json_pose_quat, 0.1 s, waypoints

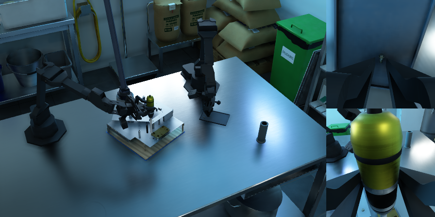R 395 1 245, 2 95 -32, 100 -2 0, 34. L 326 357 19, 0 0 -100, 77 -64 0, 13. Camera 1635 -504 1308, -71 32 -63, 42 91 -1
{"right": {"position": [0.395, 0.001, 0.245], "rotation": [0.409, -0.580, -0.568, -0.417], "gripper": 0.034}, "left": {"position": [0.326, 0.357, 0.019], "rotation": [0.001, -0.907, -0.422, 0.000], "gripper": 0.013}}

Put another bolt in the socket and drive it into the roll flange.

{"right": {"rotation": [0.406, -0.576, -0.572, -0.419], "gripper": 0.029}, "left": {"position": [0.326, 0.357, 0.016], "rotation": [0.002, -0.908, -0.420, 0.000]}}
